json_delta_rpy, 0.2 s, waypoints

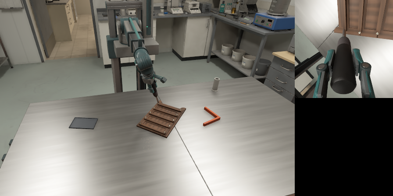R 644 36 185, -33 32 -89, 65 -61 -46, 31. Base. Camera 1616 -243 773, -81 20 -55, 24 97 0

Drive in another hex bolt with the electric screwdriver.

{"arm": {"position": {"x": -11.2, "y": 9.6, "z": 20.1}, "rotation": {"roll": -5.6, "pitch": -5.7, "yaw": 0.3}, "grip": 0.00}}
